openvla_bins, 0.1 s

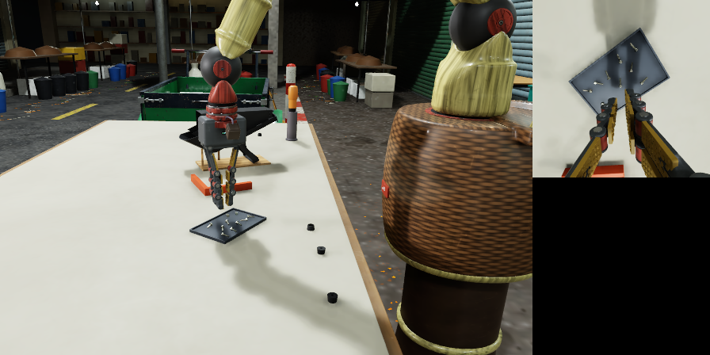R -94 43 958, -1 95 32, -92 12 -38, 12. Base. Camera 400, 1 -95 -31

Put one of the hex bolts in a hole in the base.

129 134 127 128 128 128 24 128 128 128
